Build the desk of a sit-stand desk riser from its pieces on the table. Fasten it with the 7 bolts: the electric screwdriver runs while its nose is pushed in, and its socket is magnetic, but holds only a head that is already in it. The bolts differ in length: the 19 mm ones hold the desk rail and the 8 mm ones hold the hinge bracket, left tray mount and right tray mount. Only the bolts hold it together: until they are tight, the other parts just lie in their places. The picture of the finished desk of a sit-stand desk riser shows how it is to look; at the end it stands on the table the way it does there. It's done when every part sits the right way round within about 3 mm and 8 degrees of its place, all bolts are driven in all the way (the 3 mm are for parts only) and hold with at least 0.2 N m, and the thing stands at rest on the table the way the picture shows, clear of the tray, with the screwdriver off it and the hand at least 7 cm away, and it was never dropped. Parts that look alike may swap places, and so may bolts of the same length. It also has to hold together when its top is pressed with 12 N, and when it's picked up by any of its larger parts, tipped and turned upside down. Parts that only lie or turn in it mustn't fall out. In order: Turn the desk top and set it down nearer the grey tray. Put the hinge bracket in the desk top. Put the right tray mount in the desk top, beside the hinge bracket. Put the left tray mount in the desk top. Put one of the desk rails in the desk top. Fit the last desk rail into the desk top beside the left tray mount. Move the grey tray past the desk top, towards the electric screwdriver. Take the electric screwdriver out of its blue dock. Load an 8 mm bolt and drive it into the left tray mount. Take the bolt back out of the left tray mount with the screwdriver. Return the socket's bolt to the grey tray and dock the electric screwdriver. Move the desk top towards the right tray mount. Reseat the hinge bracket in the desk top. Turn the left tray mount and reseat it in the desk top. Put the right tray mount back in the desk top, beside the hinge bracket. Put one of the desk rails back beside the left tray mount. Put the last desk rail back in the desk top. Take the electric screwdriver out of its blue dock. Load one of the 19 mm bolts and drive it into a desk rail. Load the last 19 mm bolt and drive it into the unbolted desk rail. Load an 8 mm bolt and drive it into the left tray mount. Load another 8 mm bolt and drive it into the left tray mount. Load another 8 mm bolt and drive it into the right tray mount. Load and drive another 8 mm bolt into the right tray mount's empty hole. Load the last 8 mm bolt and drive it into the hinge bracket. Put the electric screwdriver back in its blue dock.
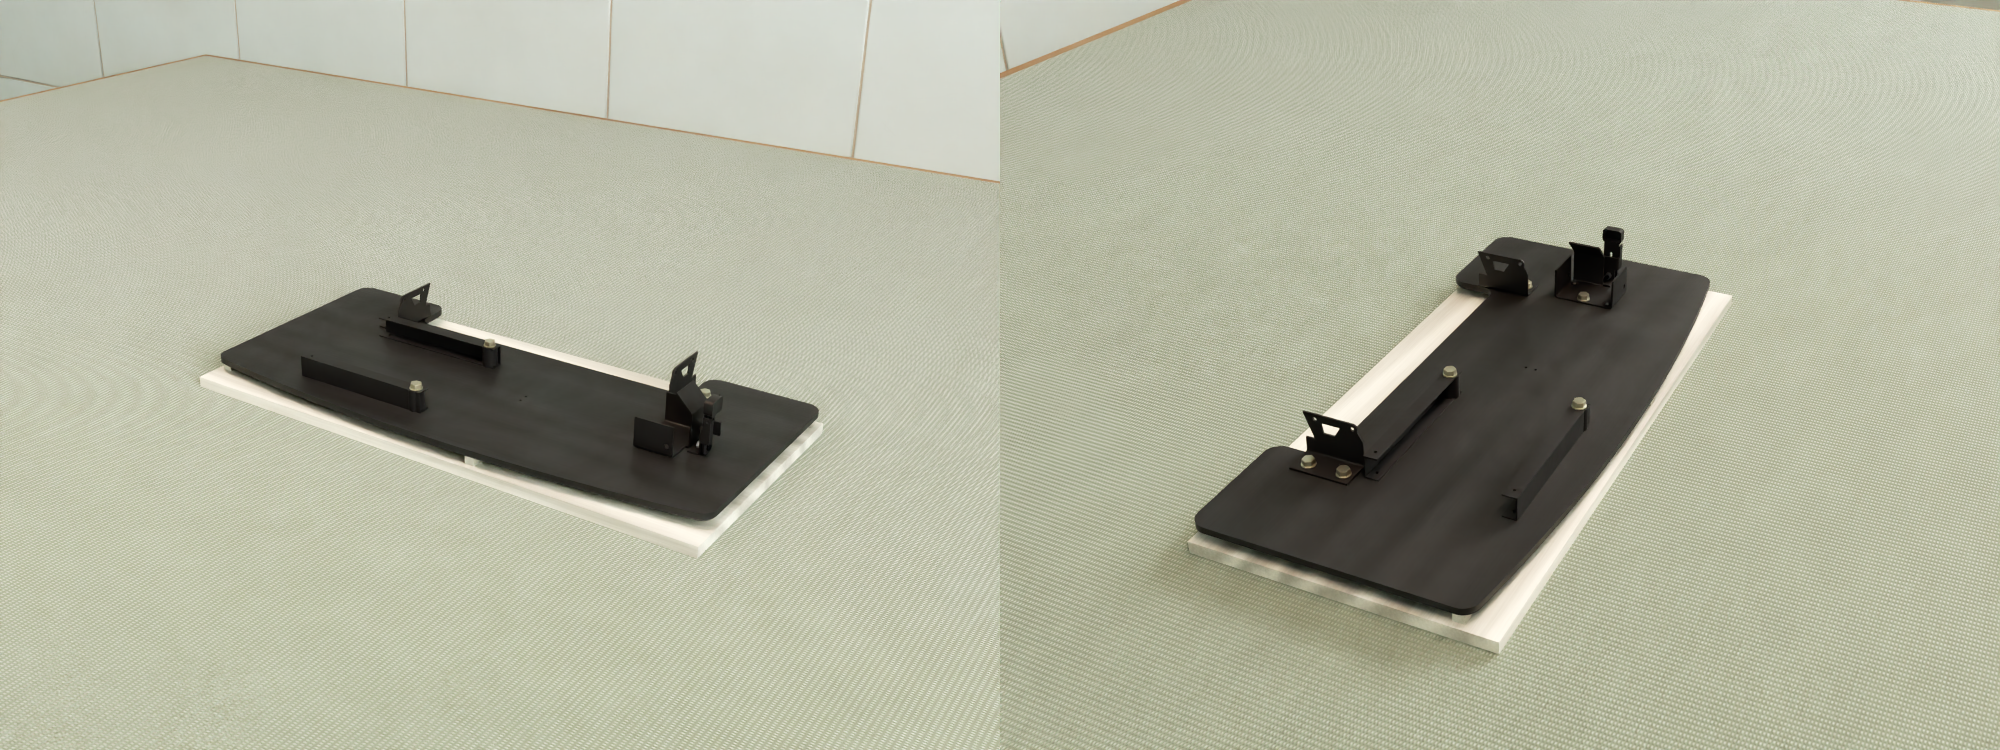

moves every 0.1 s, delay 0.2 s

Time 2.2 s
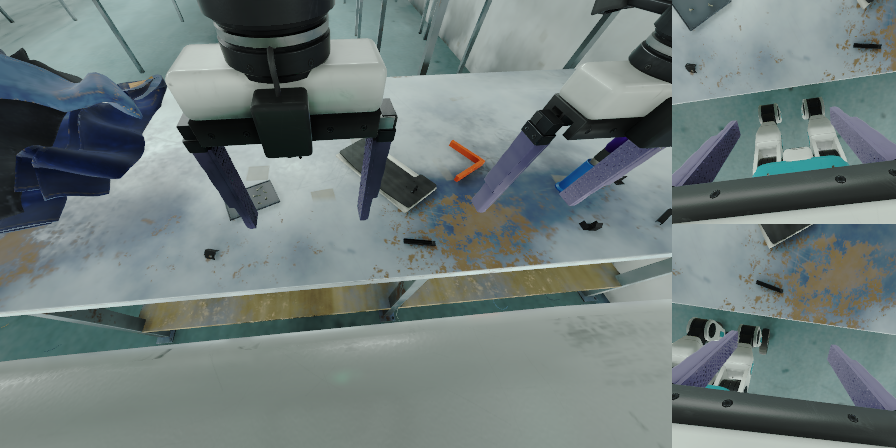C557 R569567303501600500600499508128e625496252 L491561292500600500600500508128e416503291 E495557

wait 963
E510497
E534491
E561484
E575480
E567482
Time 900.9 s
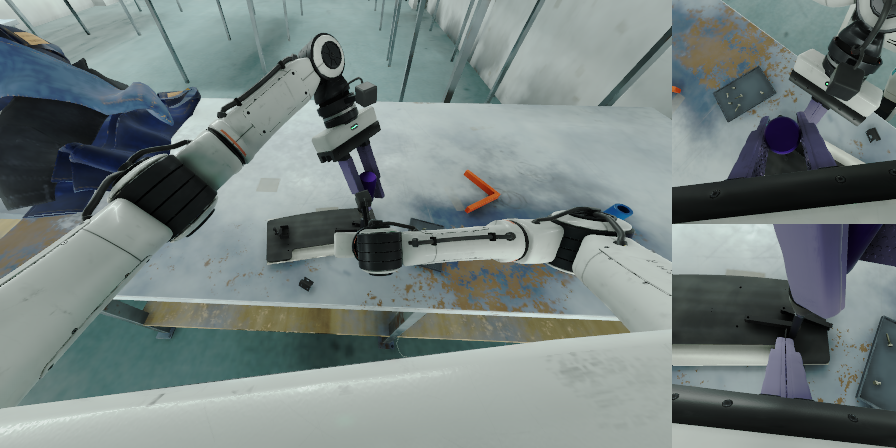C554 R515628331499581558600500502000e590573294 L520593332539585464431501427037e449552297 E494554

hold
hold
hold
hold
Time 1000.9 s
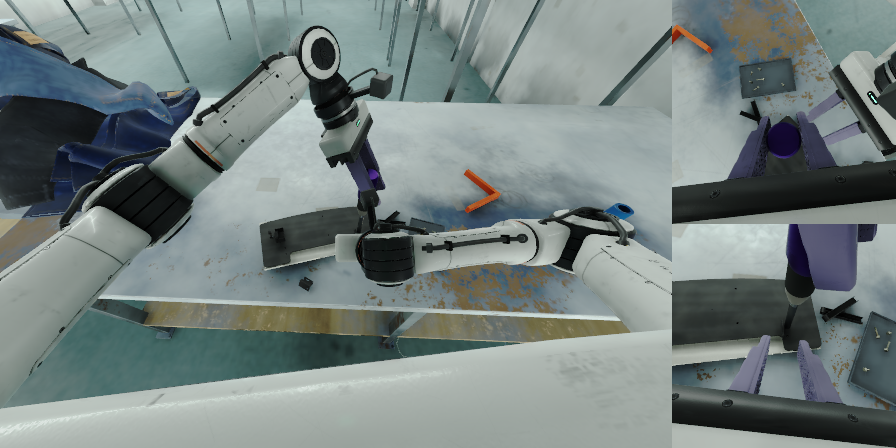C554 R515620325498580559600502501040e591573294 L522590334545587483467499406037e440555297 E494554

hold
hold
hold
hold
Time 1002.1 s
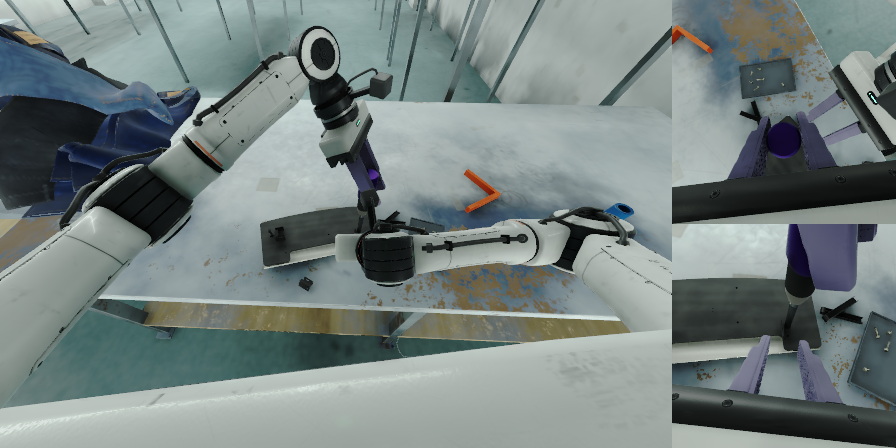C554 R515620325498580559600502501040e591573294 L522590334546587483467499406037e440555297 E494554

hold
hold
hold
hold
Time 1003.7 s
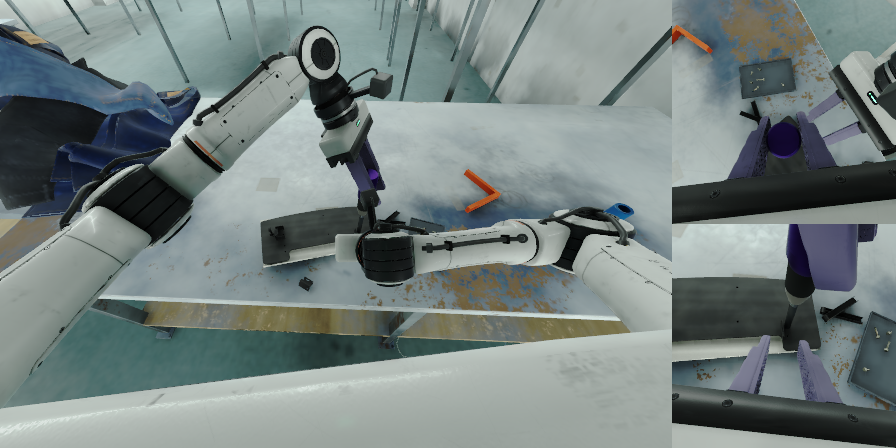C554 R515620325498580559600502501040e591573294 L522590334545587483467499406037e440555297 E494554

hold
hold
hold
hold
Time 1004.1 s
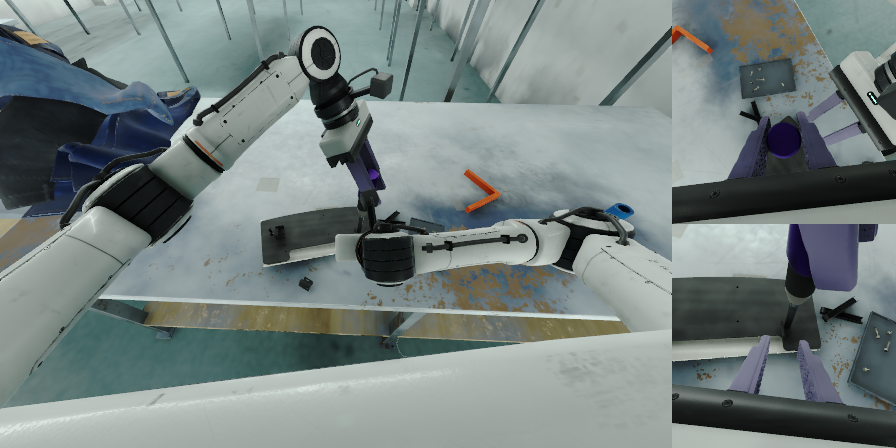C554 R515620325498580559600502501040e591573294 L522590334545587482467498406037e440555297 E494554

hold
hold
hold
hold
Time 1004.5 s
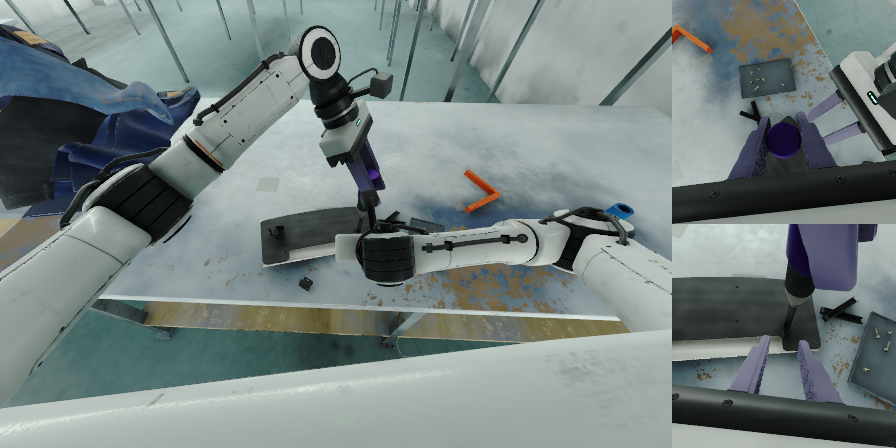C554 R515620325498580559600502501040e591573294 L522590334545587482467498406037e440555297 E494554

hold
hold
hold
hold
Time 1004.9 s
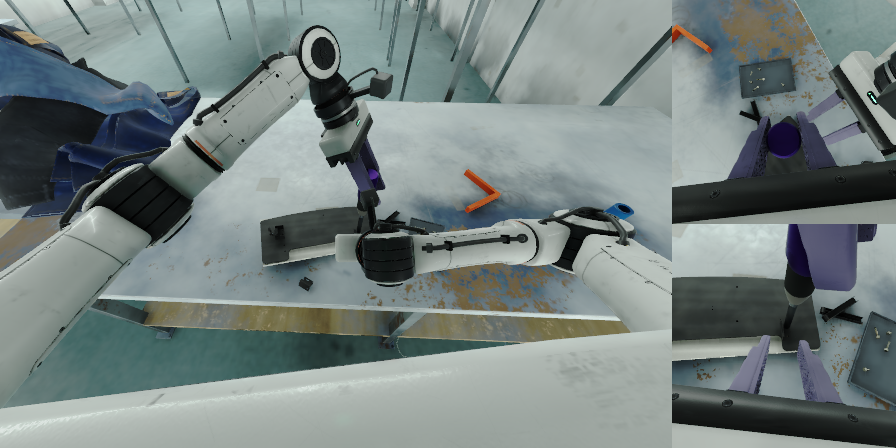C554 R515620325498580559600502501040e591573294 L522590334545587482467498406037e440555297 E494554

hold
hold
hold
hold
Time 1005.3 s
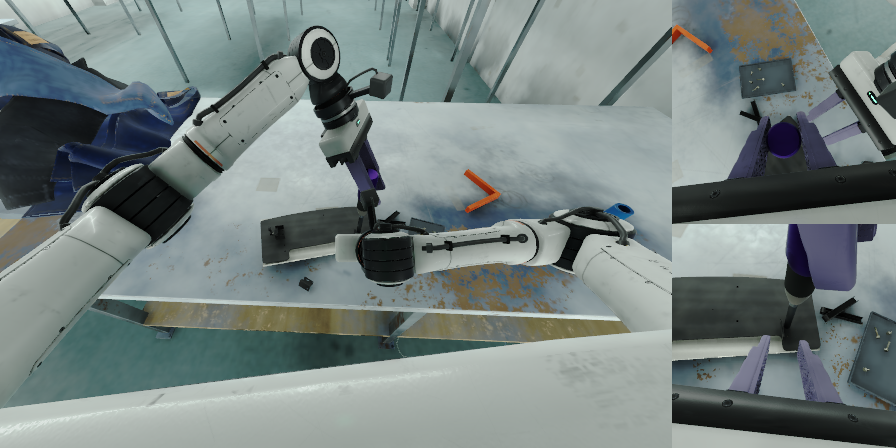C554 R515620325498580559600502501040e591573294 L522590334545587482467498406037e440555297 E494554

hold
hold
hold
hold
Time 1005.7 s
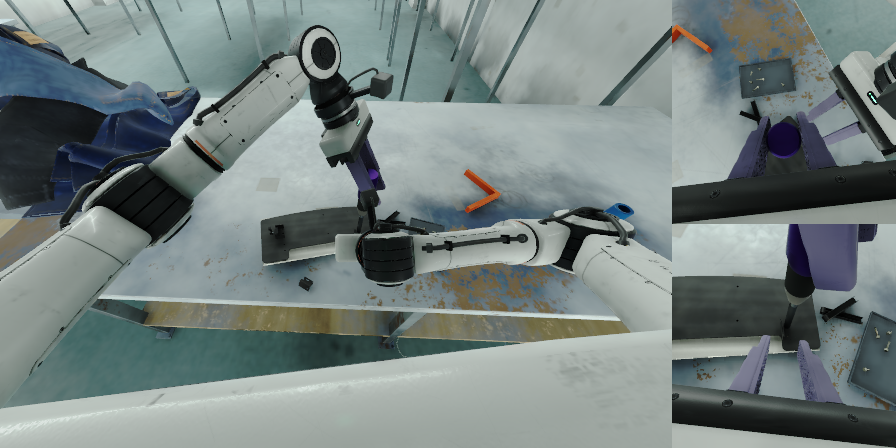C554 R515620325498580559600502501040e591573294 L522590334545587482467498406037e440555297 E494554

hold
hold
hold
hold
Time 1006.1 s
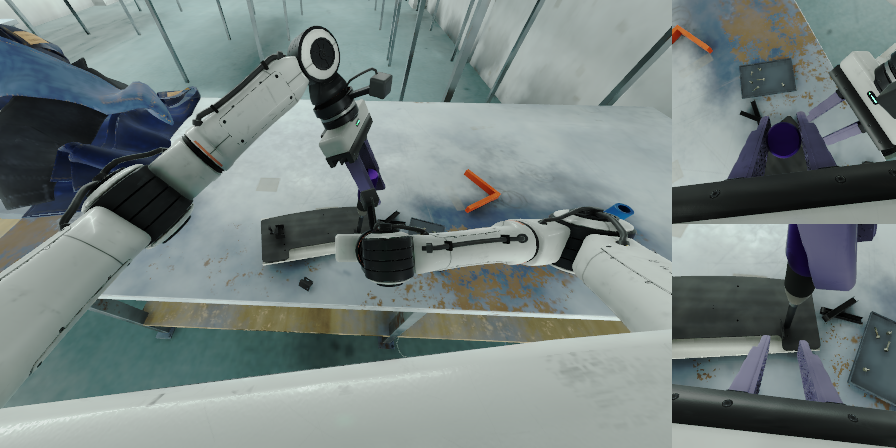C554 R515620325498580559600502501040e591573294 L522590334546587483467499406037e440555297 E494554

hold
hold
hold
hold
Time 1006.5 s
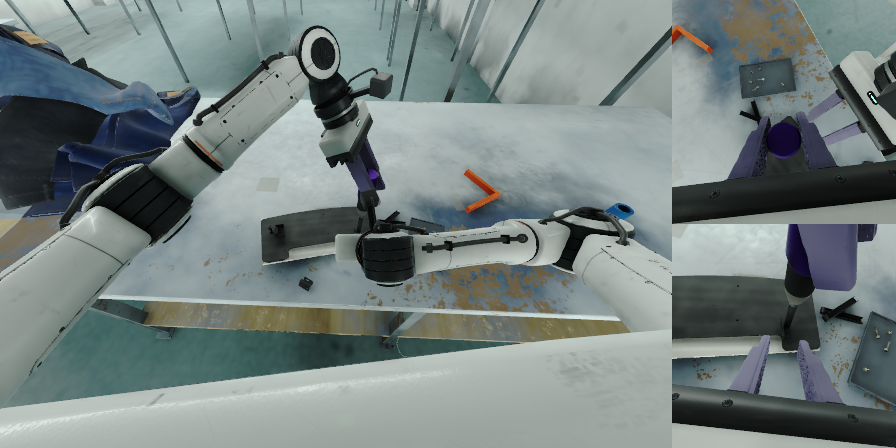C554 R515620325498580559600502501040e591573294 L522590334546587483467499406037e440555297 E494554

hold
hold
hold
hold
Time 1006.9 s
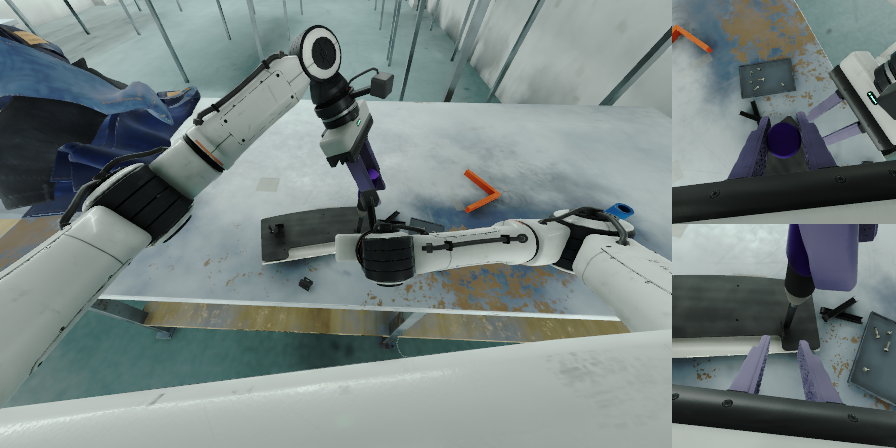C554 R515620325498580559600502501040e591573294 L522590334545588482466498406037e440555297 E494554

hold
hold
hold
hold
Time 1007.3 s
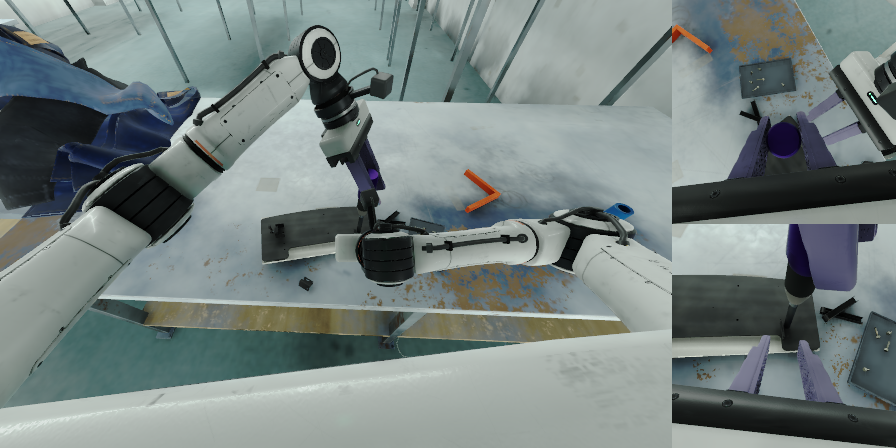C554 R515620325498580559600502501040e591573294 L522590334545587483467498406037e440555297 E494554

hold
hold
hold
hold
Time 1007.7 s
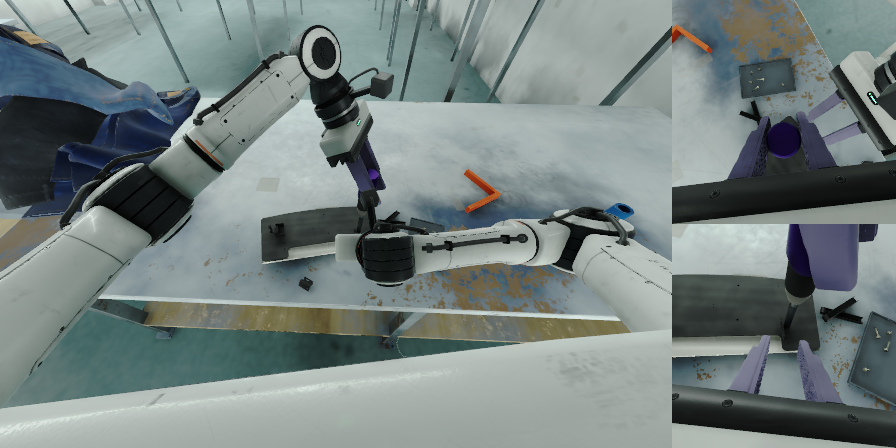C554 R515620325498580559600502501040e591573294 L522590334545587482466498406037e440555297 E494554

hold
hold
hold
hold
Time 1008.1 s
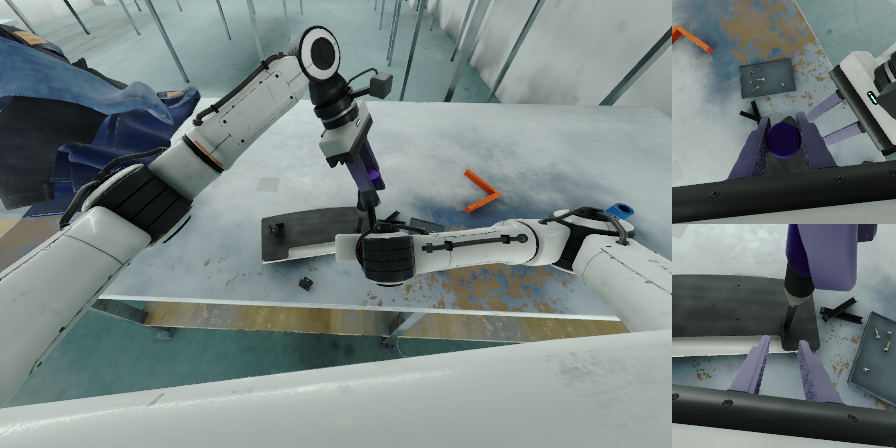C554 R515620325498580559600502501040e591573294 L522590334545587483467499406037e440555297 E494554

hold
hold
hold
hold
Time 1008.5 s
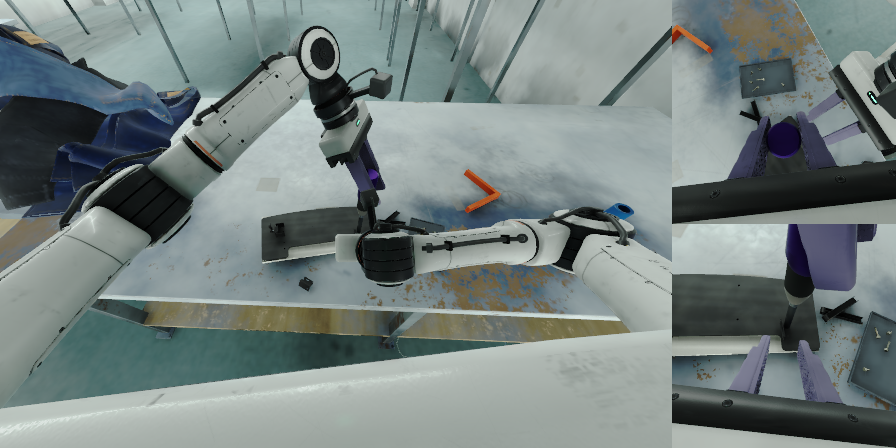C554 R515620325498580559600502501040e591573294 L522590334545587482467498406037e440555297 E494554

hold
hold
hold
hold
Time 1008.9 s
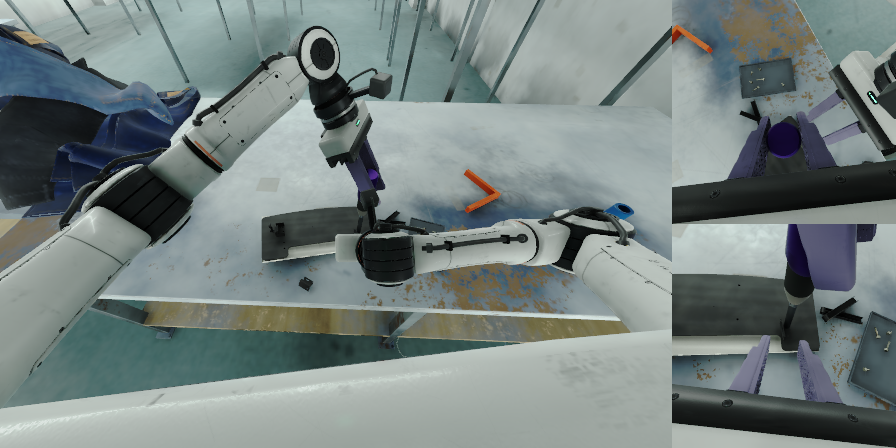C554 R515620325498580559600502501040e591573294 L522590334545587482467499406037e440555297 E494554

hold
hold
hold
hold
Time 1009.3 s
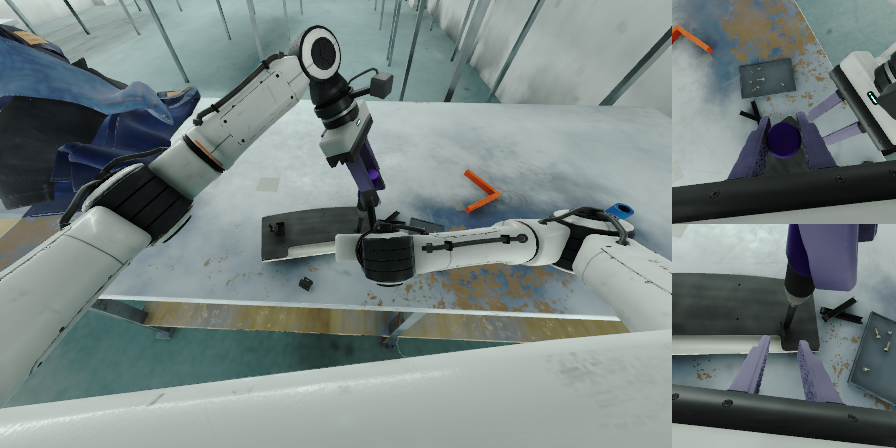C554 R515620325498580559600502501040e591573294 L522590334545587483467499406037e440555297 E494554

hold
hold
hold
hold
